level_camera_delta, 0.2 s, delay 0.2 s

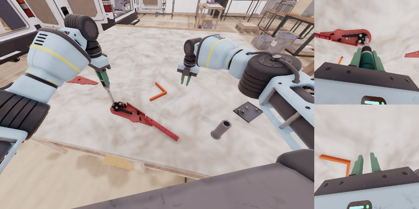R 171 402 527, 0 100 0, 88 0 -47, 22. L -250 304 411, -2 100 -3, -80 0 60, 30. Base. Head -10 49. Camera 496, 0 76 65, 100 0 0

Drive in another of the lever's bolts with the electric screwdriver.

R500500500 L497502496499500500470 B500500500
